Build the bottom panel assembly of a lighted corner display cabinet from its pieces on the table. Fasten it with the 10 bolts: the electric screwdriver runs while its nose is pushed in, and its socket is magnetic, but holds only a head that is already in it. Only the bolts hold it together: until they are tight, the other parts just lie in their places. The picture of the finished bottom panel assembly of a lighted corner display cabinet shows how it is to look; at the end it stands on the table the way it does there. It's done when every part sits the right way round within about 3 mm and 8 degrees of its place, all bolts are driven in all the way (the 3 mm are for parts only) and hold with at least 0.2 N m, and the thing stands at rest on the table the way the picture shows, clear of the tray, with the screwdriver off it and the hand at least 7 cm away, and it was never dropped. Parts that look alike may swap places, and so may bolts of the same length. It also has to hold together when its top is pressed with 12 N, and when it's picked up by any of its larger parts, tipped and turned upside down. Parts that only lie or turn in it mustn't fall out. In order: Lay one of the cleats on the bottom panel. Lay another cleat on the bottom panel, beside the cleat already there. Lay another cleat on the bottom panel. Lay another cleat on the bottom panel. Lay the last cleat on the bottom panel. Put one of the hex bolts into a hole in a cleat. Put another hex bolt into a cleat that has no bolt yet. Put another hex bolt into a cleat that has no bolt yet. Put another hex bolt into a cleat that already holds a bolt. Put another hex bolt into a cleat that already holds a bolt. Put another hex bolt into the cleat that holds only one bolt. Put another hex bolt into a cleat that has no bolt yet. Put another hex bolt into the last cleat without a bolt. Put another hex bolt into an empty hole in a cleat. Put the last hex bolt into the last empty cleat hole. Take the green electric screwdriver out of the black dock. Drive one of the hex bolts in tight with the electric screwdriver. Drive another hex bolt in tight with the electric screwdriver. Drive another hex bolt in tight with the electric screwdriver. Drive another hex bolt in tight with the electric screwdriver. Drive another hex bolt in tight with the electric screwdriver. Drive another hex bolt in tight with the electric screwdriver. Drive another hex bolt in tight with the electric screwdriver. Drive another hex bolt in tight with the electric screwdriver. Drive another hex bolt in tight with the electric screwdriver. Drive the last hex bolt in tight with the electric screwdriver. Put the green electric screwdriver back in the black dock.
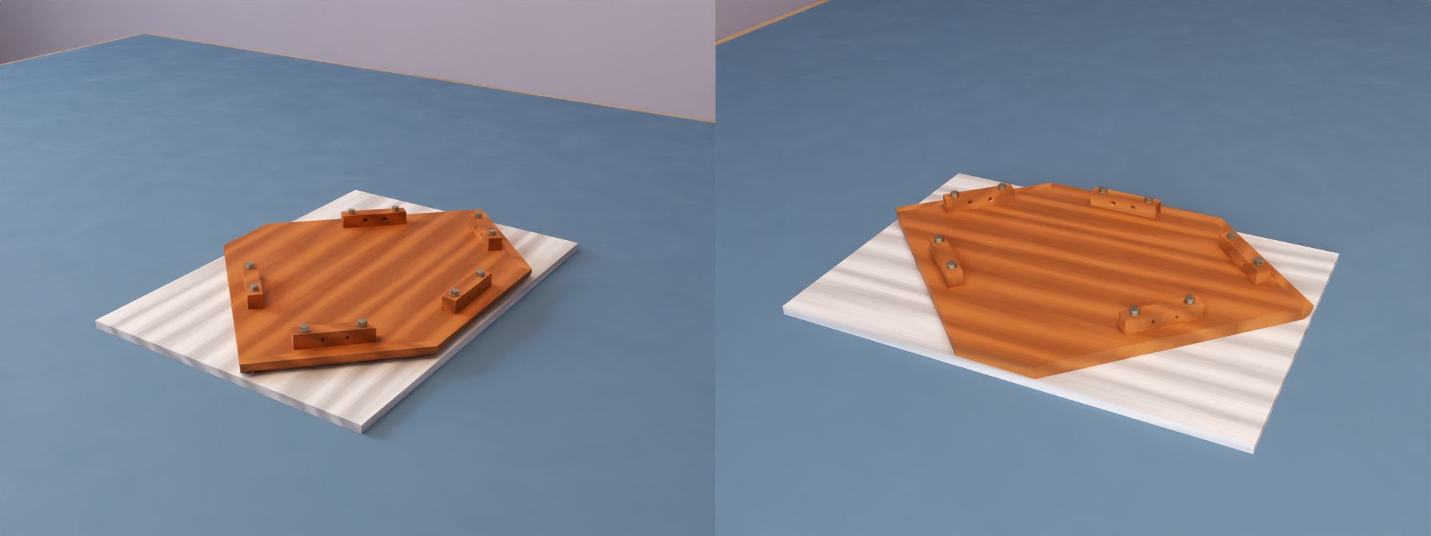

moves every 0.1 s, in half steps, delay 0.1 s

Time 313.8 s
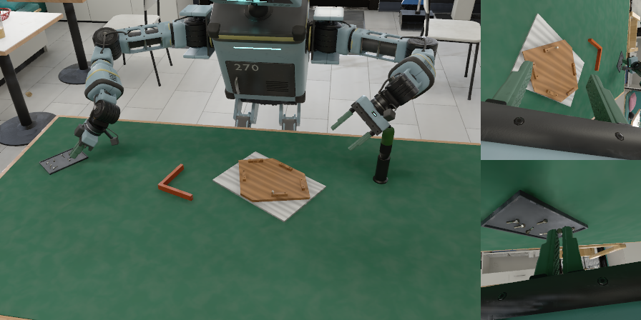C536 R347739591434574489522505403006e373667666 L569695538424562480436433538069e646665618

R607492491515496479500 Le500506500
R607492491515496479500e515486458
R608494489516494482500
R607490486514494481500
R605496490515494479500e521490452
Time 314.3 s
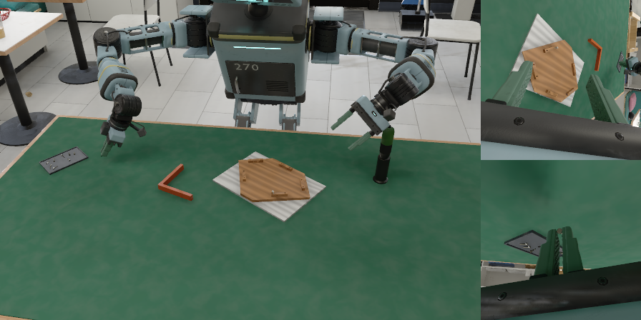C536 R376736588448586497529514405006e376664656 L569695538424561480436433538069e646665618

R608492489513494479500
R609492493515494479500
R607490491513494479500
R605496490513494479500e532496449
R605496490513494479500 Le500494500
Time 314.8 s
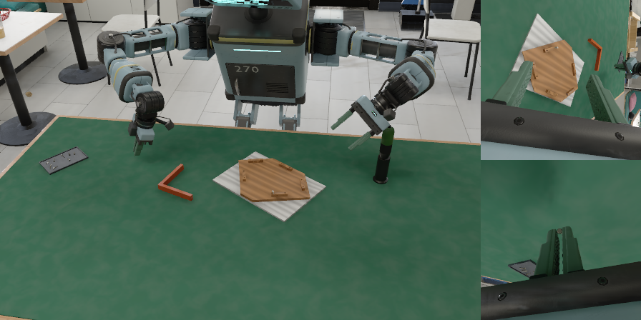C536 R403735586464593505537520409006e383663643 L569695538424561480436433538069e646667617

R605494490513494479500
R606494488511494478500
R605500492513494479500
R608496489511492478500
R608496489511492478500
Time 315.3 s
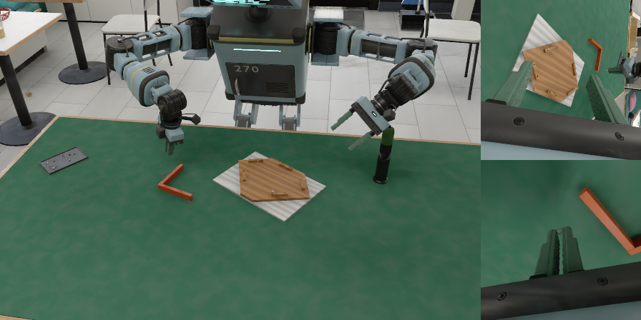C536 R432734583482597515546522414006e394662629 L569695538424562480436433538069e646666617

R608496487509494478500e551512457
R608500489509494478500
R610500490509494478500
R611502492509494478500e558520461
R609500491509494478500
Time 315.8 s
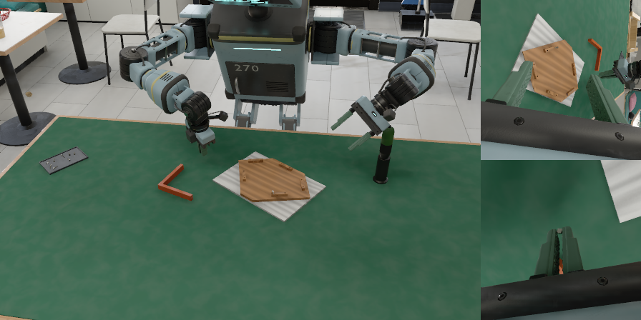C536 R465733580502597525557519420006e408667617 L569695538424562480436433538069e646666618

R609500493509492478500
R609498491507494477500e565522472
R607500493507494477500
R605500492507494477500
R602504494507494477500e570526482
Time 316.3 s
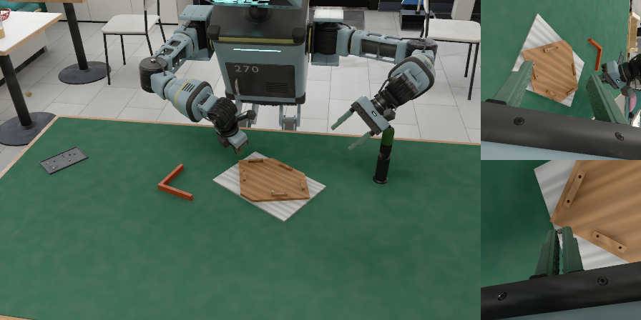C536 R493732577519593533564514425006e426673609 L569695538424561480436433538069e646666617

R600502493507494477500
R599500490507496477500
R585508490504496480500
R565516493503496484500
R541520496e537514501
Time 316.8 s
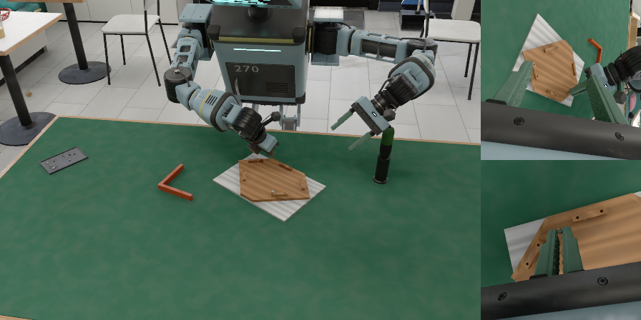C536 R520733575536584541571505429006e446681605 L569695538424562480436433538069e646666618

R521522498501500496500
R506518500
R502512501
R500506500
hold
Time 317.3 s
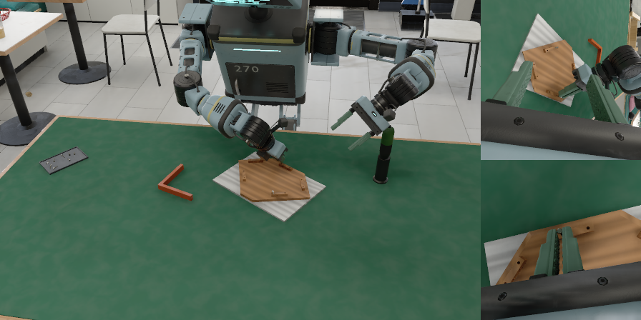C536 R528738574540581543572501430006e453685606 L569695538424561480436433538069e646666617

hold
hold
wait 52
R499502498
R499504498
R500506500
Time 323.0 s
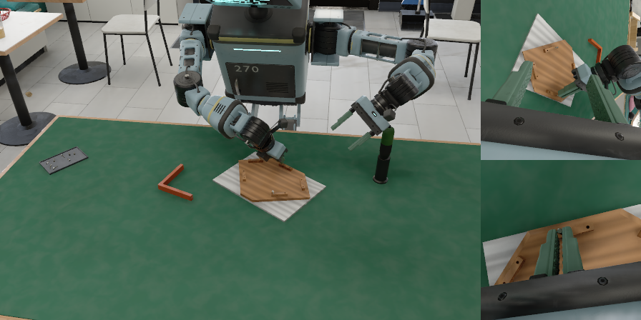C536 R528739574540581542572501430006e453685606 L569695538424561480436433538069e646666617

R501506502
R501506502
R500504500
hold
hold
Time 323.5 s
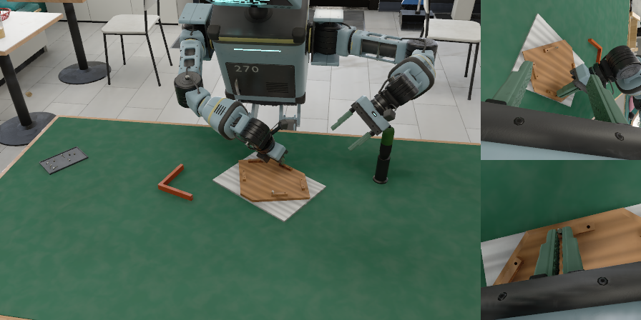C536 R528740574540581542572501430006e453686606 L569695538424561480436433538069e646666617

hold
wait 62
R500502500499500498500
R500504500
R500506500499500498500
R500508500497500497500
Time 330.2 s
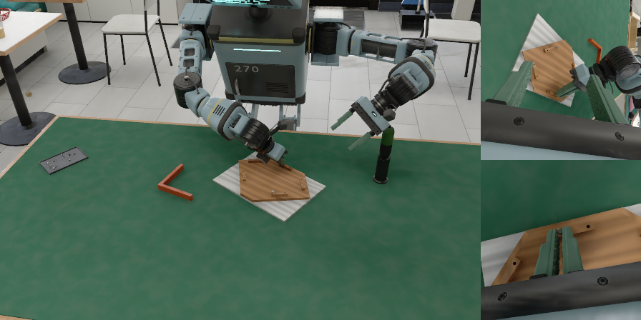C536 R528741574541581542572500430006e452686606 L569695538424561480436433538069e646666617

R500508500497500497500
R500506500499500498514
R500504500498500499509
hold
R500500500500500500500
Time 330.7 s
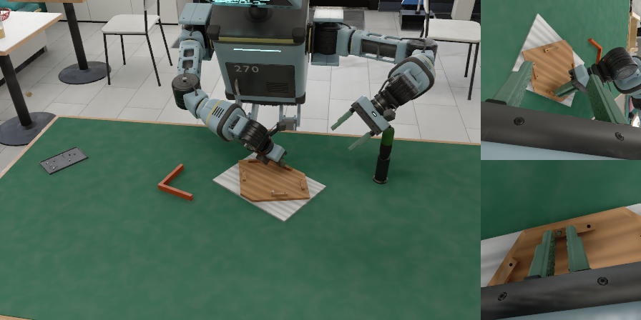C536 R528742574542581540572497430015e451687606 L569695538424561480436433538069e646666617

hold
R501494498
R497486497
R487478496501502502500
R473472498503504505500
R451474502505508510500e459474498
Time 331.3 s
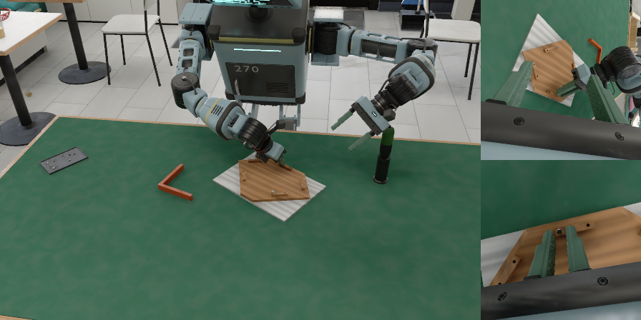C536 R527739574542581540571498430015e450686606 L569695538424561480436433538069e646666618

R427480505508512515500
R409486510509516519500
R400490513509518524500e428474511
R395492516511518526500
R393492515511518526500
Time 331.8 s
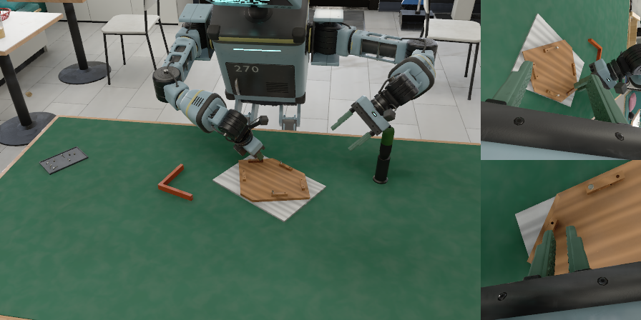C536 R507734576534585541561513422015e433680607 L569695538424561480436433538069e646666618

R391496515511520526500e435476520
R392494511509520526500
R390496510508520528500
R388500512508520528500e446478525
R390498512506518527500
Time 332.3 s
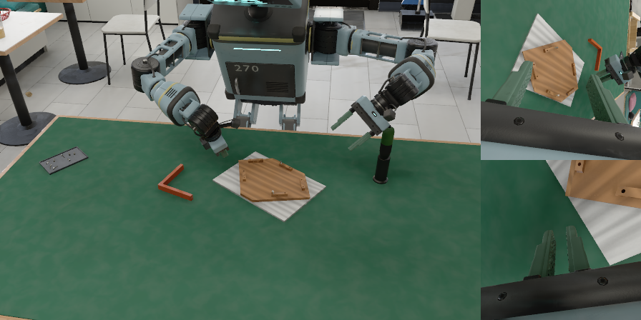C536 R477733580521588543539533414015e415674614 L569695538424561480436433538069e646666618

R394496512504518526500
R394498512504520526500e456480528
R394500512504520526500
R393500514504520526500
R393498515502520528500e463484533
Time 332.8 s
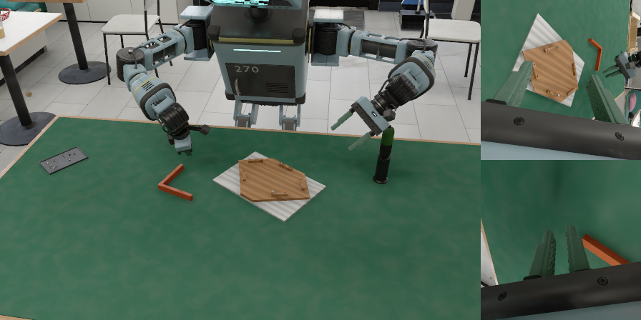C536 R447733583507589545513544411015e402668622 L569695538424562480436433538069e646667617

R390500517502520528500
R389502514502520528500
R389504514500520527500e470490531
R392502513498520527500
R393502514498520529500
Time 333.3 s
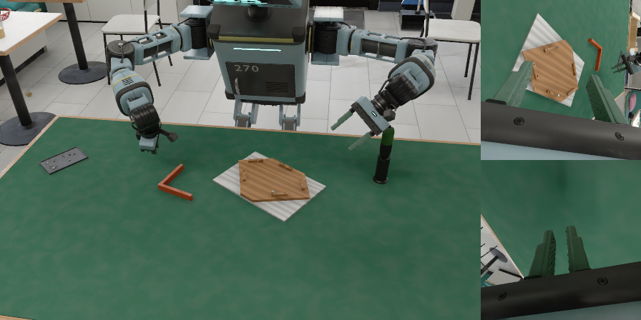C536 R417733587493588546484545412015e392665631 L569695538424561480436433538069e646666618

R394504512499520529500e481494521
R393506514498520527500 Le500502500
R393504515496520528500
R393502514496518528500
R392512517498518529500
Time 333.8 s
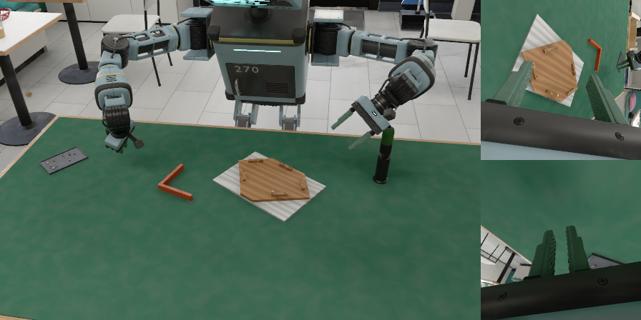C536 R387733591480586546456534417015e387663638 L569694538424561480436433538069e646666618

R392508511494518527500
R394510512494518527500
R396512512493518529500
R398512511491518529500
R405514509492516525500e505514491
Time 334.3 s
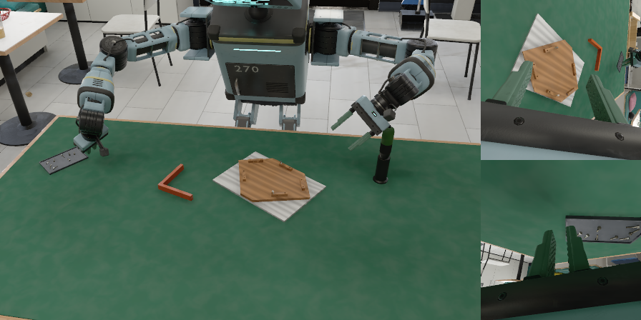C536 R358736595466581548435517426015e384666641 L569695538424561480436433538069e646666618

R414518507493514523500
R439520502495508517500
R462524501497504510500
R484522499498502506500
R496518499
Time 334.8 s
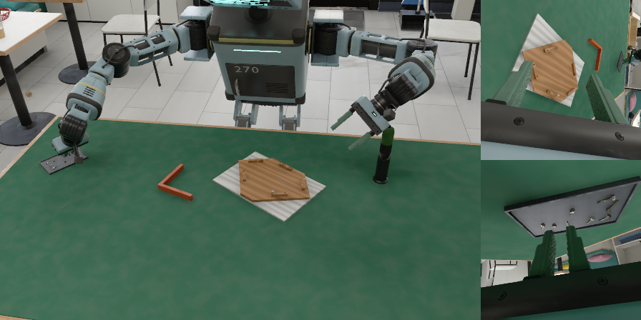C536 R338741597458577548425501434015e386672638 L569695538424561480436433538069e646667617

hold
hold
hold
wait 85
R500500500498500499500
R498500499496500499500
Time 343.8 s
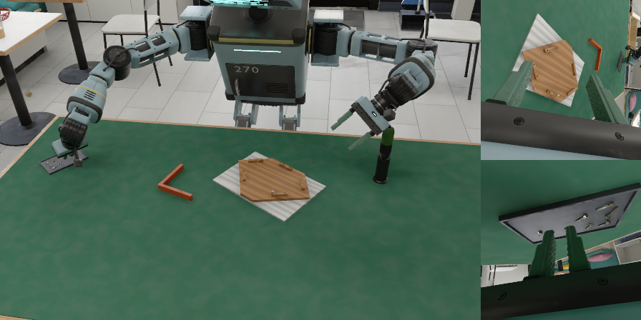C536 R337743597457577548425499434015e387673637 L569695538424561480436433538069e646667617

R497498497492502498500
R495496496485504495500
R493496496477506493500
R492496493471506493500
R490496493469508493500
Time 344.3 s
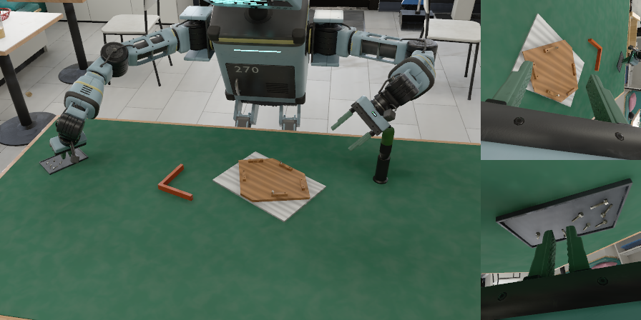C536 R336743596461583540423495436015e384671642 L569695538424561480436433538069e646667617

R488496492467510490500
R488496492466510488500e478488545
R490498493466508488500
R490498491468508488500
R488498490468510488500
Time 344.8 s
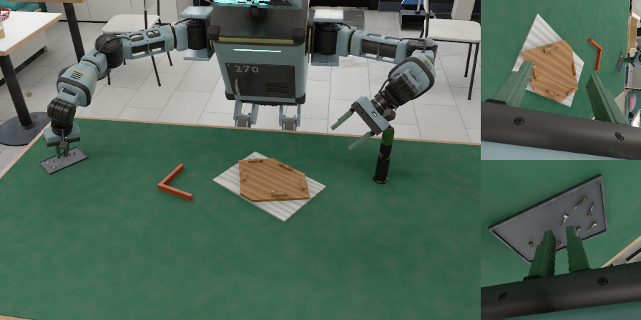C536 R333742594472595515417484446015e377668654 L569695538424561480436433538069e646666617

R488498490467510486500
R490498493469510486500
R490496493469510486500
R490496493469510484500
R490496493470510482500
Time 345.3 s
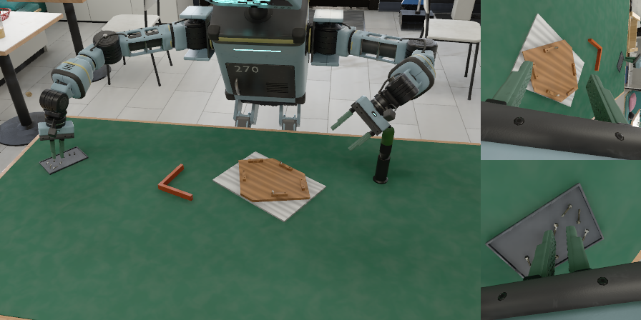C536 R330741591484598488410480460015e373670665 L569695538424561480436433538069e646666617

R490496493470510482500
R488494492470508482500
R488494490470508482500
R490496491470510482500
R490496491470510481500
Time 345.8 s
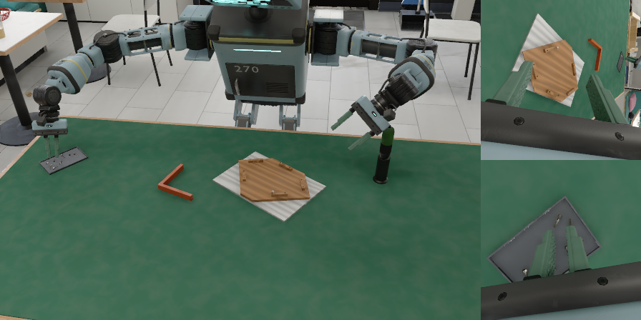C536 R327740589498592461404486474015e371672672 L569695538424561480436433538069e646666617

R488496492472508481500
R489500495474506482500
R493508496477506485500
R495516496485504489500
R497520497492502493500
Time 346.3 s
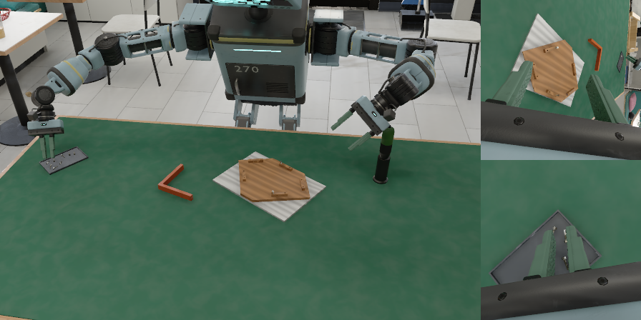C536 R325740587508579439401497483015e371676674 L569695538424561480436433538069e646666617

R498518499
R500512500
hold
hold
hold
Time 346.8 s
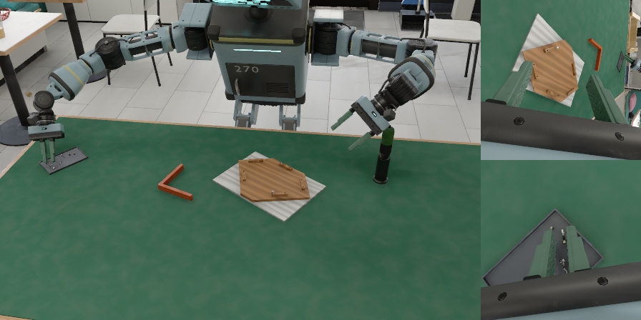C536 R324743587510576436401500484015e372679673 L569695538424561480436433538069e646666617

R500502500
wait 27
R500502500
R500506500500502500500
R498512499
R498514501500502500500
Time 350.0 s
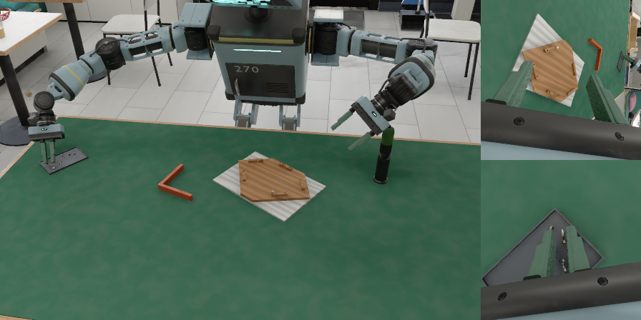C536 R324744587509576436401500485015e372679673 L569695538424561480436433538069e646666617

R498514501
R498510501
R500506500
hold
hold
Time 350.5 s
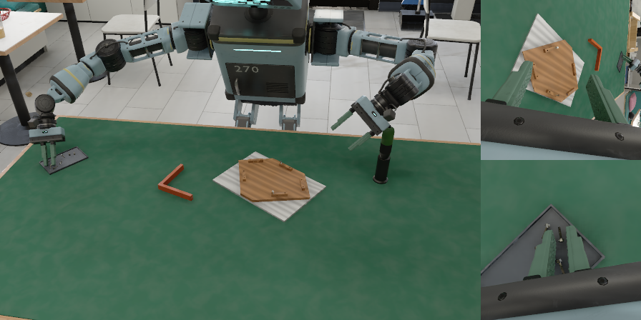C536 R324747587509576436401500486015e372681672 L569695538424561480436433538069e646666617

R500502500501500498485
hold
R500502500500500500500
hold
hold
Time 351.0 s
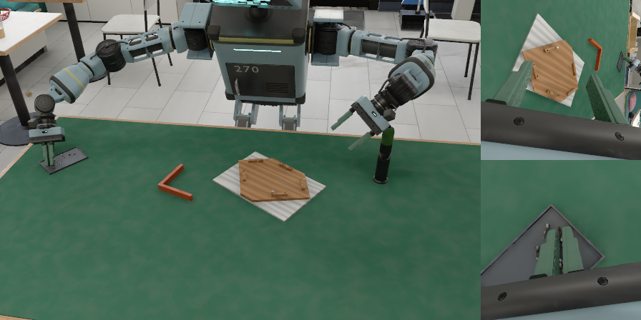C536 R324747587509576436401500486006e372681671 L569695538424561480436433538069e646666617

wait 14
R501496498
R504488499
R511476499501502498500
R523470499502504494500
R546472493505506489500
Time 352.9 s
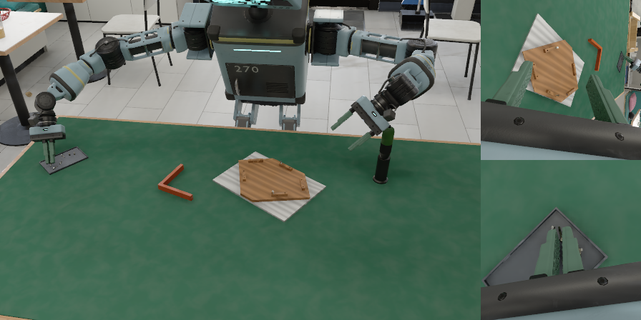C536 R325744587509576436401501487006e372679674 L569695538424561480436433538069e646666617

R569480487509508484500
R587486483512512481500e495476524
R598490482513514479500
R601490483513514479500
R599490484513514479500
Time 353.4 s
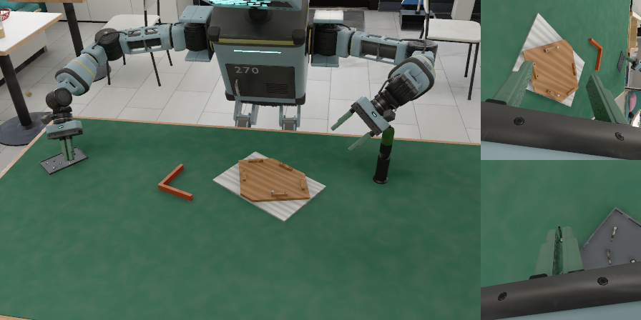C536 R347739583516580442402518498006e370673681 L569695538424562480436433538069e646667617

R596488485513516479500
R600488487515516479500
R605490486515516479500e502490488
R607492485515516479500
R605494484515516479500
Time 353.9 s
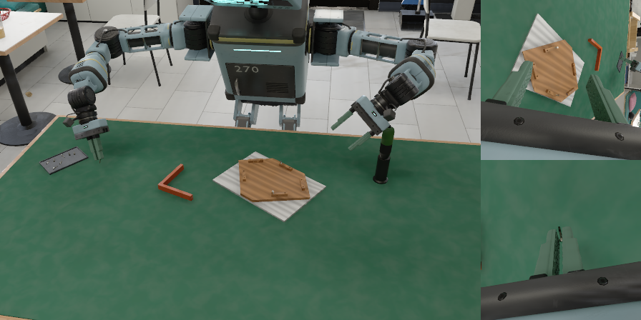C536 R375736579523583450408536516006e370671681 L569695538424561480436433538069e646666617

R603498485517516480500
R603492483516516482500
R603492483516516482500e507492456
R604496481516516482500
R604496481516516482500
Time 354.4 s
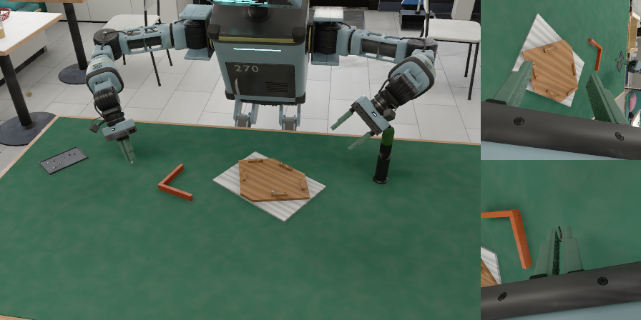C536 R404734574531586459419547536006e372670672 L569695538424561480436433538069e646666618

R601496483518516482500e515494444
R600494482518516482500
R597492484518516482500
R598494486517516484500
R601498485517516484500e529494438
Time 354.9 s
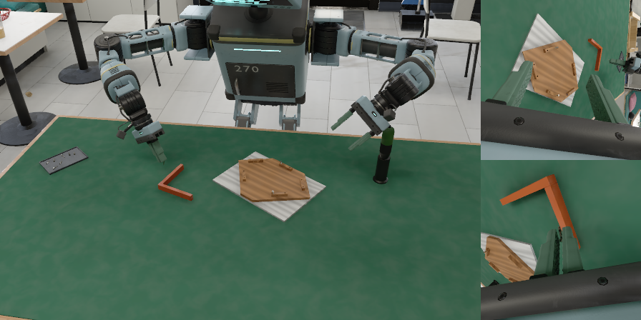C536 R431733569540586468434551556006e376669656 L569695538424561480436433538069e646666617

R605500484517516484500
R605498484519516485500
R605500486519516485500e543498434
R603498485519516487500
R601496485519516487500
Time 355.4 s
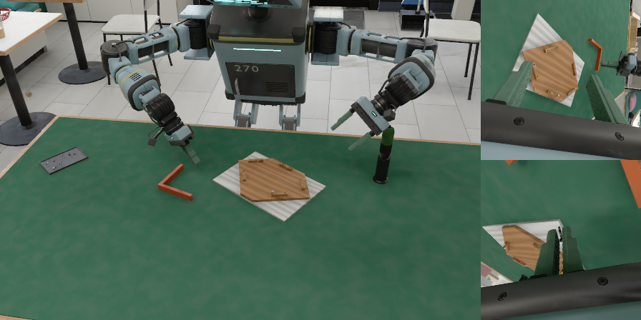C536 R460733565548585477451547573006e386669638 L569695538424562480436433538069e646666617

R603498485521516487500
R602500487521516487500e560504441
R602500487521516487500
R601498485521516487500
R601500483521516487500e573508451
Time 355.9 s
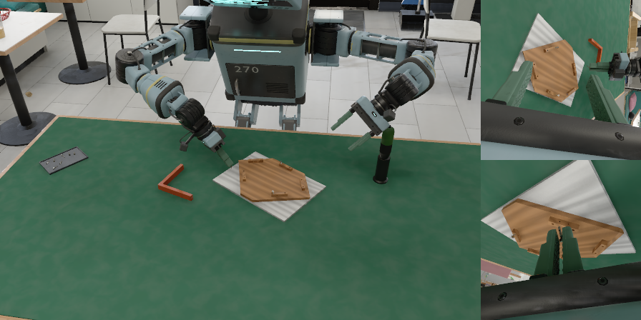C536 R489733561555583486469535588006e402670622 L569695538424562480436433538069e646667617

R601504483520514489500
R602500481520514489500
R602500481522516490500
R602500481522516490500e589516469
R602502481522514490500
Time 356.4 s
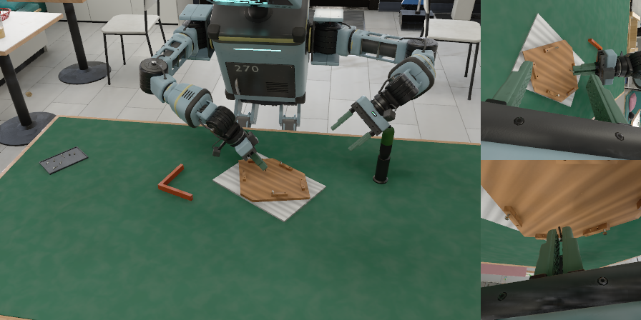C536 R517733556561579495485518597006e424674610 L569695538424562480436433538069e646666618

R600502482522514490500
R590504486519514491500
R574510489516510495500
R553516491512508495500
R528522496
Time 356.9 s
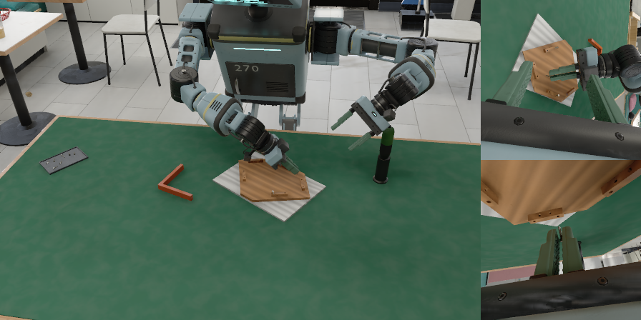C536 R541735552567574503496500600006e449680605 L569695538424562480436433538069e646666618

R511522499502502499500
R502516501
R500508500
Re497494497
hold
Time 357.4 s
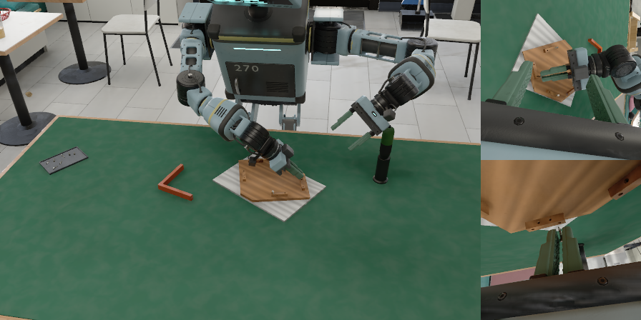C536 R543739552568574503498498600006e454684606 L569695538424561480436433538069e646666618

hold
R498498499
hold
R500502500
hold
hold
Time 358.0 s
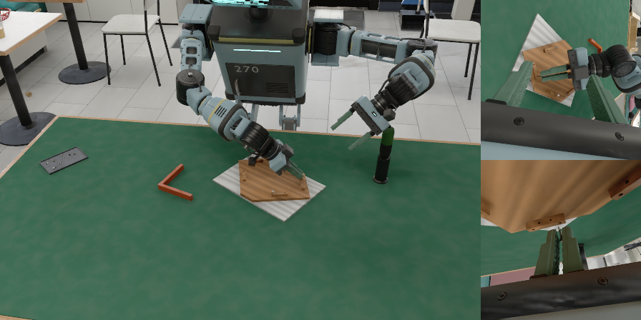C536 R543739552568574503498498600006e454683605 L569695538424561480436433538069e646666617

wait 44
R498502501504500499500
R497504503506500500500
R499506502504500499500
R500504500
R500506500
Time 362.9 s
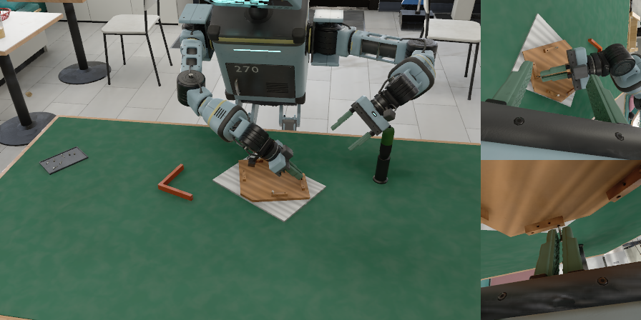C536 R543740552568573505498495600006e455684605 L569695538424561480436433538069e646666617

hold
hold
hold
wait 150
R500504500
R499506502
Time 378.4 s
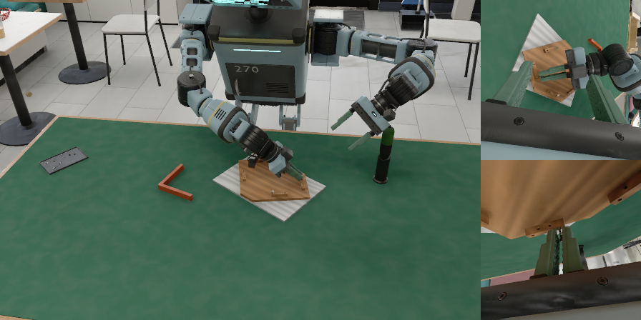C536 R543740552568573505498495600006e455685606 L569695538424561480436433538069e646666617

R499508502
R500510500
R500508500500500500514
R500502500500500500509
R500502500
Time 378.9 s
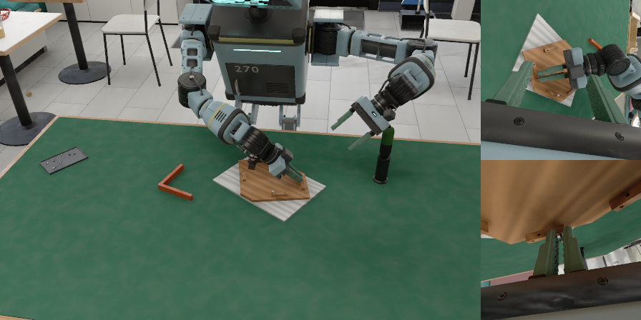C536 R543742553568573505498495600015e455686606 L569695538424561480436433538069e646666617

hold
R500496500
R498490499
R490482499500502500500
R479474502
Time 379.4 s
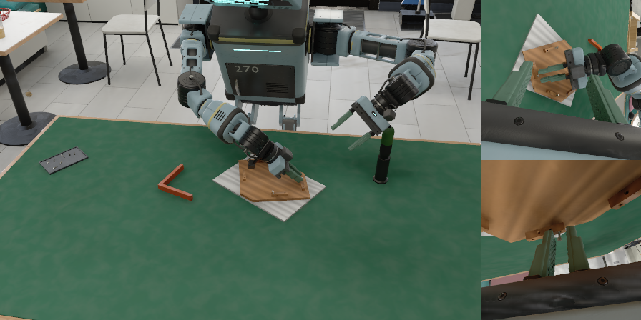C536 R542741552568573505498495600015e455686606 L569695538424561480436433538069e646666617

R460472507501504502500
R438476510501508504500
R419484517501510504500e409468510
R406492521501512504500
R401496524503512505500
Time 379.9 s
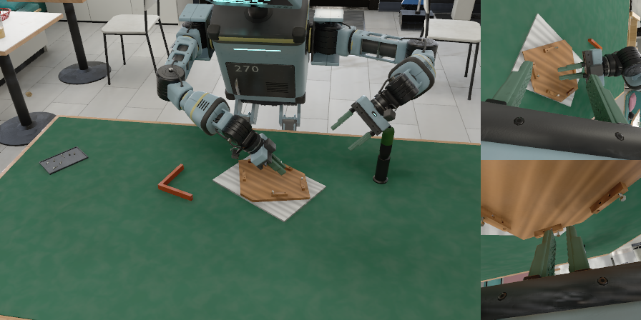C536 R527735555566575500506495600015e438679606 L569695538424561480436433538069e646666618

R400500526503512505500e405474530
R400494526501514504500
R396492525503514505500
R397492523503514505500
R399494524501512504500e424478550
